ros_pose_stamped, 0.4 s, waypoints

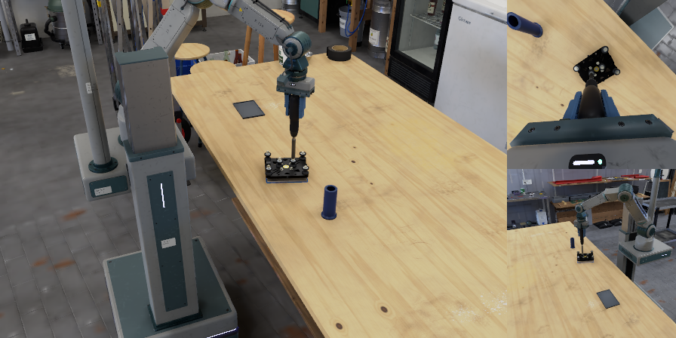R -165 -459 232, 0 0 -100, 74 68 0, 35. Base. Camera -1564 210 1006, 79 -30 -54, -36 -93 -1
pose: {position: {x: -0.1645, y: -0.4592, z: 0.2325}, orientation: {x: -0.401, y: -0.916, z: 0.001, w: 0.001}}
gripper: {position: 0.0346}
base: {forward: 0.0000, left: 0.0000, turn_left: 0.000}

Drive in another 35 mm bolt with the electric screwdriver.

pose: {position: {x: -0.1650, y: -0.4593, z: 0.2176}, orientation: {x: -0.401, y: -0.916, z: 0.001, w: 0.002}}
gripper: {position: 0.0246}
